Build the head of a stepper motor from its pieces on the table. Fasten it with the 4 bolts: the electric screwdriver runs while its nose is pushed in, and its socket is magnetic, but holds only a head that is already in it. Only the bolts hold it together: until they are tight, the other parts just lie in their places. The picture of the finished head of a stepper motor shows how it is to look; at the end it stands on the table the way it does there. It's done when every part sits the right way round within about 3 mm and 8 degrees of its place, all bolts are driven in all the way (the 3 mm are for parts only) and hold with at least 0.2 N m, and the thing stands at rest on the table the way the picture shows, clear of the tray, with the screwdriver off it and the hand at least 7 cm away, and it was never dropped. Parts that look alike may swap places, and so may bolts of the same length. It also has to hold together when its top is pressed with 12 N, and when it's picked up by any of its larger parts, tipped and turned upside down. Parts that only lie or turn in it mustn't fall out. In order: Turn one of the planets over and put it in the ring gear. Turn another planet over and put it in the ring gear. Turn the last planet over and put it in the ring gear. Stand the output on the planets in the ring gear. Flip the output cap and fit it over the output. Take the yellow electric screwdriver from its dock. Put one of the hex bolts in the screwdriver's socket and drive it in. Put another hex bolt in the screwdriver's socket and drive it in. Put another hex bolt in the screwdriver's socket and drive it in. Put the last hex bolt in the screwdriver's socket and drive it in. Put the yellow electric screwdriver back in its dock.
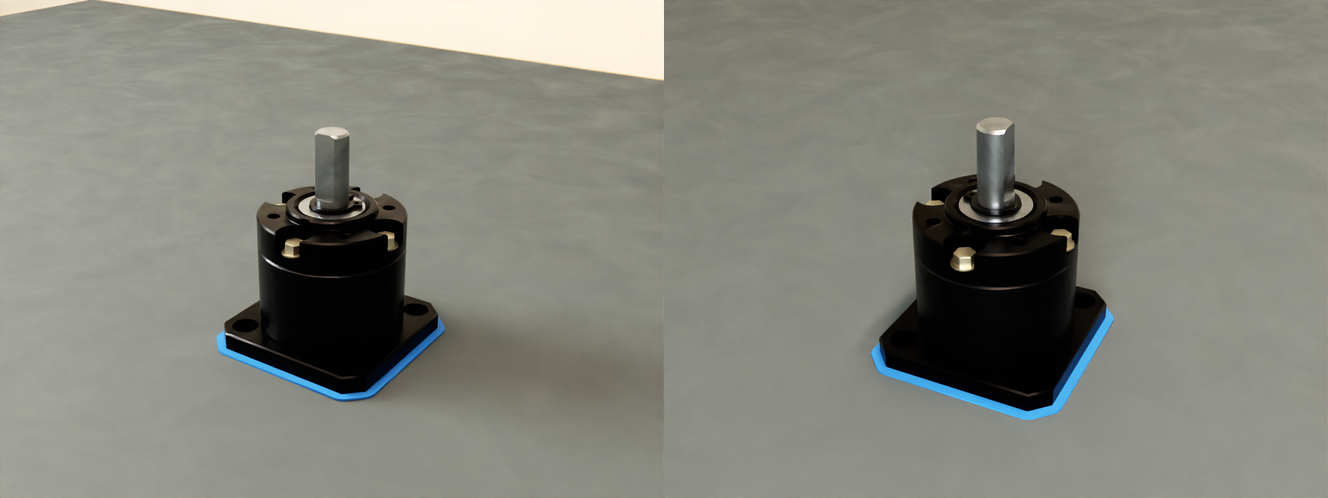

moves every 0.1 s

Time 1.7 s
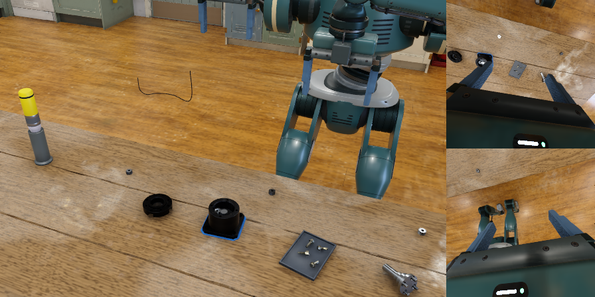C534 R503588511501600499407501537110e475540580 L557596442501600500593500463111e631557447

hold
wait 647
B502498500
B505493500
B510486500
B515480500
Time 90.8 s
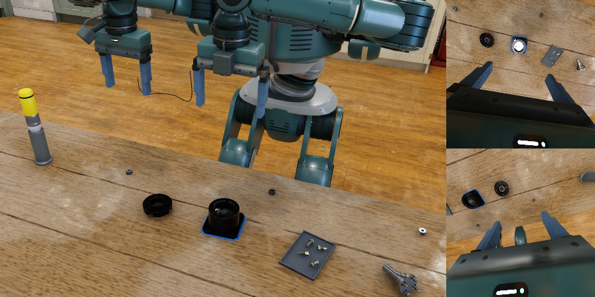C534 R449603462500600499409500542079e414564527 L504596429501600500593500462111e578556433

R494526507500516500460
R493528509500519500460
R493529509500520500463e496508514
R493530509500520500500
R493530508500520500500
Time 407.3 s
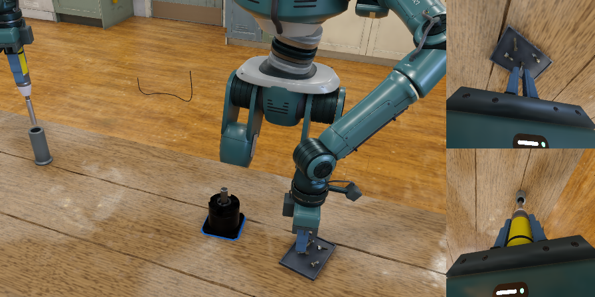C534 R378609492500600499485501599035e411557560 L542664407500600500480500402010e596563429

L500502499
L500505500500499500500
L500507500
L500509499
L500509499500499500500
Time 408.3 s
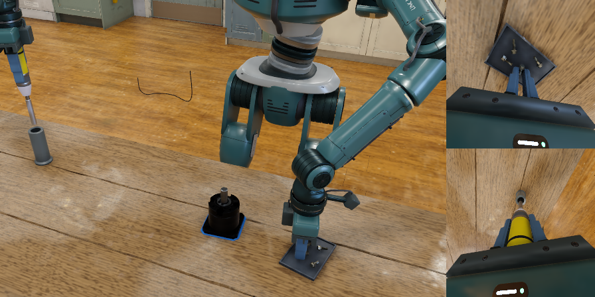C534 R379609492500600499485501599035e411557560 L542670407501600500481500402010e595567429

hold
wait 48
R503499499 L500500500500500500490
R508499496
R518498491
R531497485
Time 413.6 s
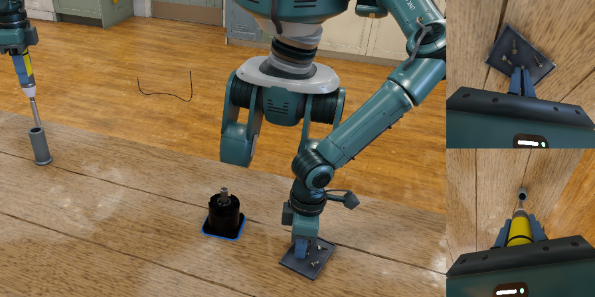C534 R384609489500600499486501599035e411557559 L542670407501600500481500402004e595567429

R541497481 L500498500
R547498479 L500495500
R550498478 L500491500499501501500
R550497478 L500487500500503502500
R551497477 L499486501500507503500
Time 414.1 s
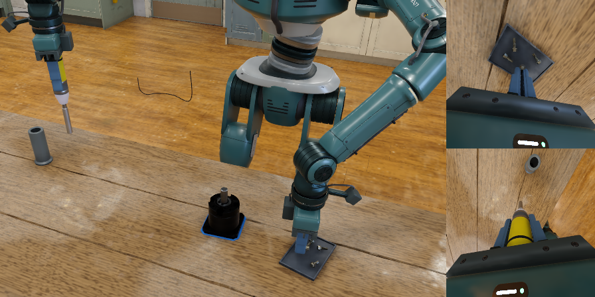C534 R408608478500600499486501599035e411559554 L542665407499600500478499402004e596564429

R551497477 L498488502500511504500
R550498477 L498493503500514506500
R551498477 L498496504500516508500
R551498478 L497498504500518509500
R551497477 L496498504499518509500
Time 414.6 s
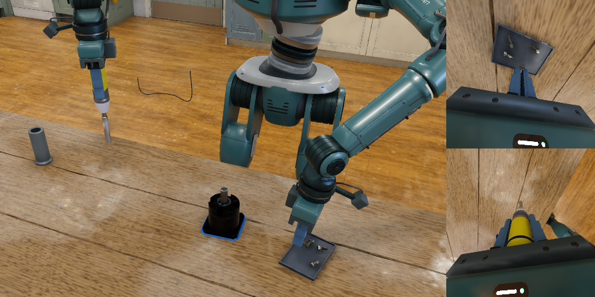C534 R435608466500600500486500599035e412564539 L540662409486599501452494412004e603563429

R549497476 L496498503498518508500
R549496475 L496498503497518508500
R549496475 L497497503497518509500
R550494476e517497457 L497497504497517509500
R551495477e519491458 L497497504496517509500
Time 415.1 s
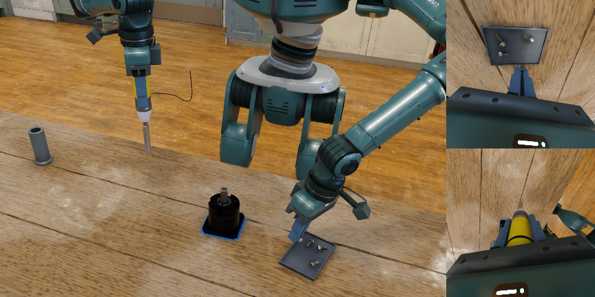C534 R461606454500600500486500599035e419568517 L538661410472596503429481432004e610565431

R551496477 L496498504495518509500
R551498478e524490459 L497499504495518509500
R550499478 L496497503495517509500
R550498477 L497497504494516509500
R551498477 L496497504493516509500
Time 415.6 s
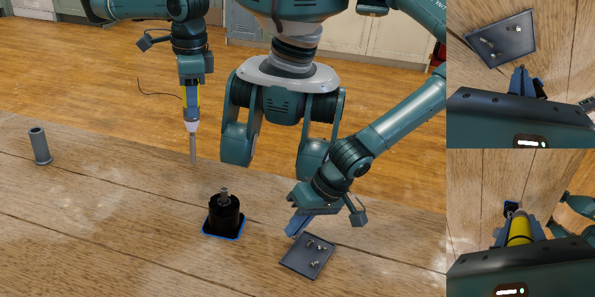C534 R487606442500600500486500599035e433564495 L537660412458591504416463459004e616567433

R551497476 L497497504493517509500
R551498476 L497497504493517509500
R553498475 L496497503492516510500
R552497476 L496497503492515510500
R549497478 L497497503491515509500
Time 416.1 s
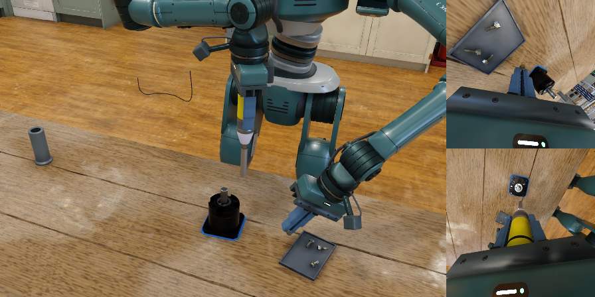C534 R515605429500600500486500599035e456562479 L535658414445583506417445490004e622572436

R544499481 L497497504490515509500
R534501484 L497496504490515510500
R522502488 L497496503490515510500
R511501493 L497496503489514510500
R504500497 L497496503489514509500
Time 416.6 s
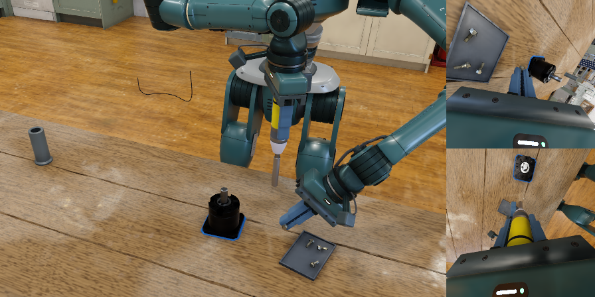C534 R528606423500600500486500599035e472560473 L533657415433574508429433522004e627578441

L497496504488514510500
L497496504488513510500
R500500501 L498497504487512510500
L497496503487512510500
R500499500 L497496504487512510500
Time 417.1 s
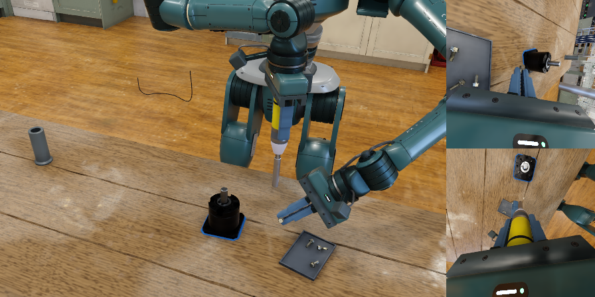C534 R528606423500600500485500599035e472560473 L532655417423563509450431552004e631584446

L497496504487512510500
L497497504486511510500
L497497504486511510500
L497497504486510510500
L498496503485509510500
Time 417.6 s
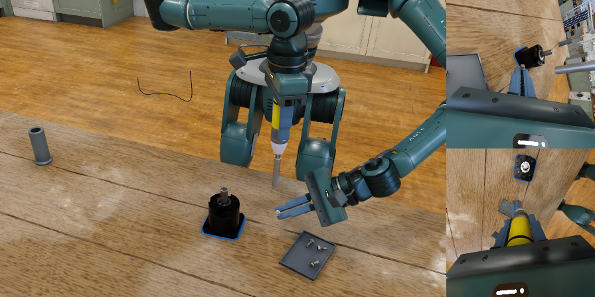C534 R528606423500600500485500599035e472560473 L530653419414551511474440576004e632591452

L498496504485509510500
L497495503485509510500
L496496503484508511500
L497496503484507511500
L498496504484507510500
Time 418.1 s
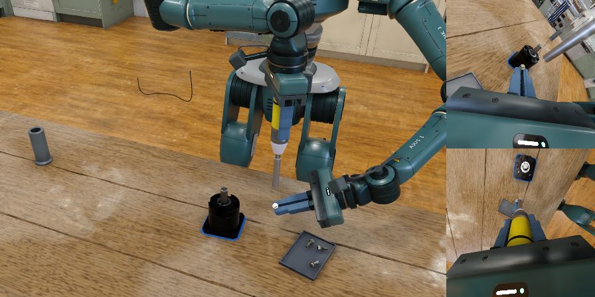C534 R528606423500600500485500599035e472560473 L529651420408537511496461592004e632599458

L498495503484507510500
L498496503484506510500
L497496504484506511500
L498495504484505510500
L498493503486504509500
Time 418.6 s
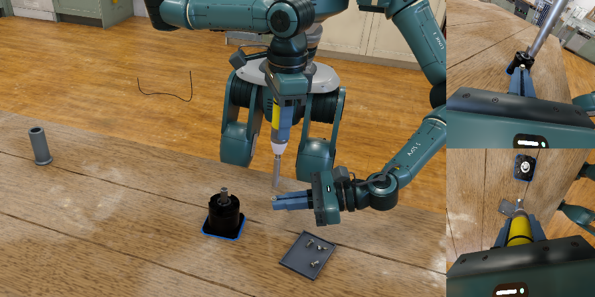C534 R528606423500600500485500599035e472560473 L528648422404524512510490599004e630605464

L499492502489503507500
L499492502493502504500
L499493501496501502500
L500495500
L500497500
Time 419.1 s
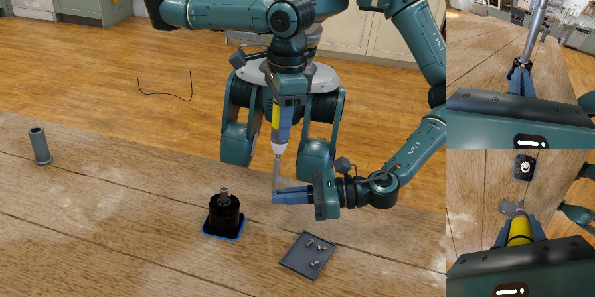C534 R528606423500600500485500599035e472560473 L527645423403519513513500599004e630606466

hold
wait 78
R500500500
R500502500
R500505500
R499506500
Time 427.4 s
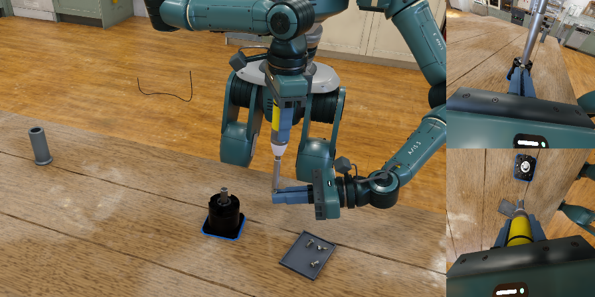C534 R528607423500600500485500599035e472561473 L527645423403519513513499599004e631606465

R499506500
R500505500
R500505501
R500505501
R500505500
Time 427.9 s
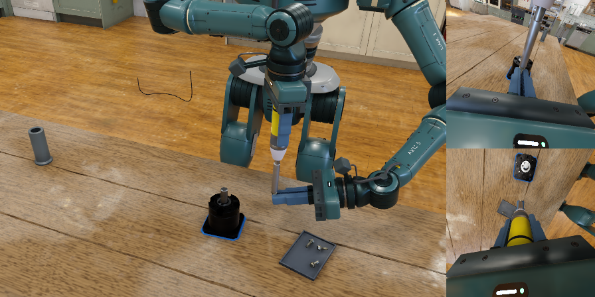C534 R528609423500600499485501599035e472562473 L528645423403520513513499599004e631606466

hold
hold
hold
hold
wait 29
R500501501
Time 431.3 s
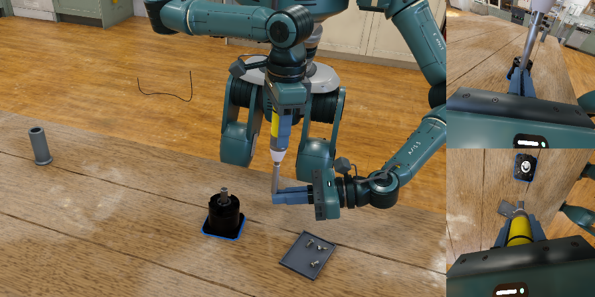C534 R528610423500600500485500599035e472562473 L527645423403520513513500599004e631606465

R500500501 L500499500500500501515
R501499500 L500499500500500501512
R501499500 L500500500500500500500
R500498500
L502501501
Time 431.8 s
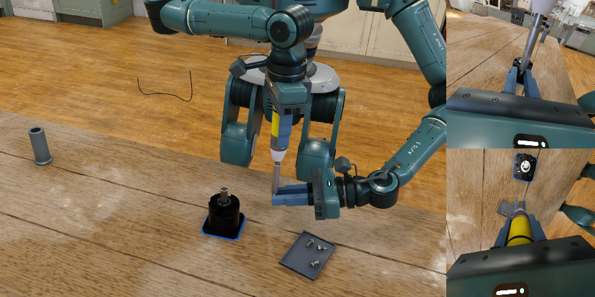C534 R528610423500600500485500599035e472562473 L527644423403519513513500599016e630606465

L504501500
L508501499
L512501498
R500497500 L513501499
R499494500 L512500499
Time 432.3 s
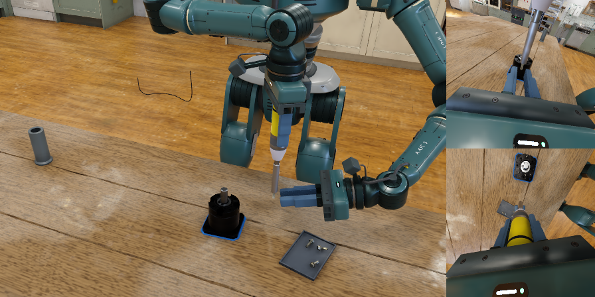C534 R528609423500600500485500599035e472562473 L532645422403519513513500599016e633605466

R494491501 L507500499
R487490503 L503500499
R475490507
R463492512 L500500501
R453494514
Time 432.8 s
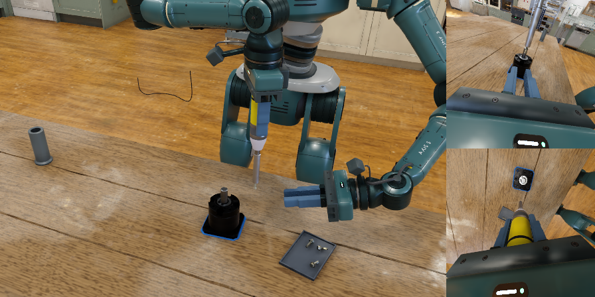C534 R516605427500600499485501599035e462560476 L533645422403519513513500599016e634605467

R450498515
R453502513
R462507509
R473512506
R485517503
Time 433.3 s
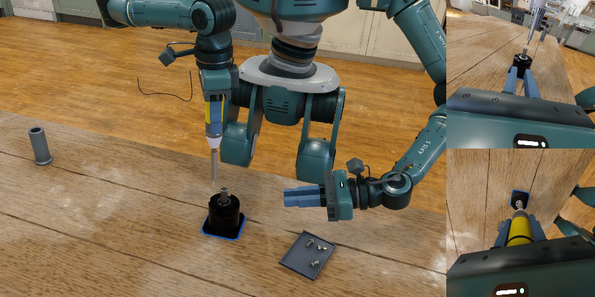C534 R496609432501600500485501599035e445563485 L533645422403519513513500599016e634605467

R494520501
R499521499
R500518499
R500513499
R501507500
